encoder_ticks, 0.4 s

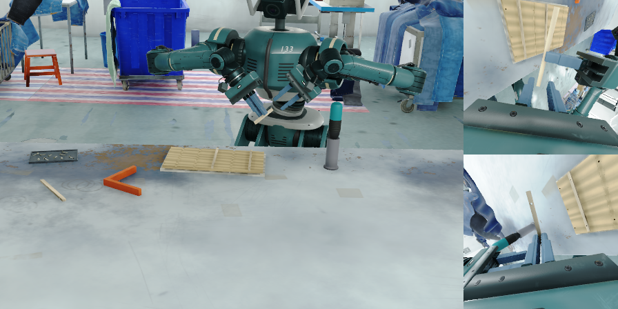R joints 90 21 -79 95 -76 61 70, 443 93 169, -2 66 -75, 3 -75 -67, 5. L joints 90 65 -74 116 -55 68 50, 395 138 198, 1 -71 -70, 0 -70 71, 26. Torso joints 250. Base. Camera 2154 696 705, -87 -36 -35, -39 92 3
3069,2288,1148,3128,1180,2743,2841,5,3070,2789,1201,3368,1420,2823,2613,26,250,0,0,2048

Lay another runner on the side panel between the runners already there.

3107,2221,1058,2998,1160,2919,2682,0,3079,2799,1212,3358,1438,2846,2606,26,250,0,0,2048
